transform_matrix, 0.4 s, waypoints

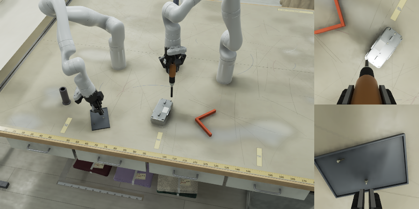R 509 -291 63, -4 27 -96, -99 -15 0, 6. L 349 59 278, 1 1 -100, 47 -88 -1, 36. Camera 1592 259 1328, -68 -15 -72, -21 98 -1
right matrix: 0.149 -0.988 -0.043 0.509 -0.950 -0.155 0.270 -0.291 -0.274 0.001 -0.962 0.063; gripper: 0.006
left matrix: 0.883 0.469 0.010 0.349 0.468 -0.883 0.015 0.059 0.016 -0.008 -1.000 0.278; gripper: 0.036

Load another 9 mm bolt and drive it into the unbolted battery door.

right matrix: 0.149 -0.988 -0.043 0.508 -0.950 -0.155 0.270 -0.275 -0.274 0.001 -0.962 0.047; gripper: 0.009
left matrix: 0.883 0.469 0.010 0.349 0.468 -0.883 0.015 0.059 0.016 -0.008 -1.000 0.279; gripper: 0.000
